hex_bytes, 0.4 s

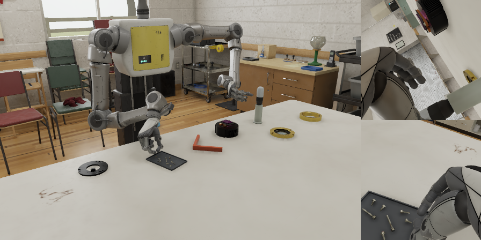R -112 553 1109, 31 91 -27, -66 0 -75, 0, tips 18 40 123, 19 62 124, 7 47 80, -11 44 71. L 361 446 1558, 80 12 -59, 59 0 81, 61, tips 12 -12 134, 25 -89 135, 7 -90 135, -11 -90 131. Base. Camera 583, -1 35 94, 100 2 0

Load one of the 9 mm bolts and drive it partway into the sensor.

800800800800800800FEF8008008008008008008008008008008008007D480B93879A7DF7EE677800800800800800800800800800800800800800800800
